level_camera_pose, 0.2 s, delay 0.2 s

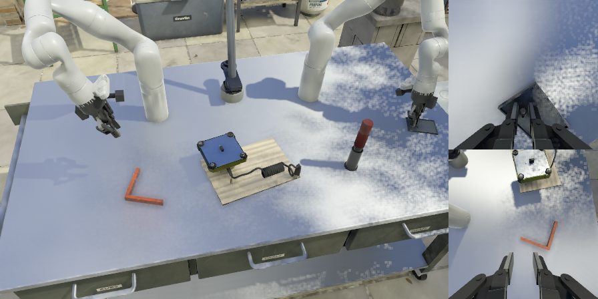R -342 823 838, 34 94 7, 20 1 -98, 31. L 761 1032 1097, 10 99 -12, 73 0 68, 16. Camera 1064, 0 74 67, 100 0 0
R415706460534594507520501402031 L690758524510599488573500568016

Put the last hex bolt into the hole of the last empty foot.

L690758524510599489573500568007
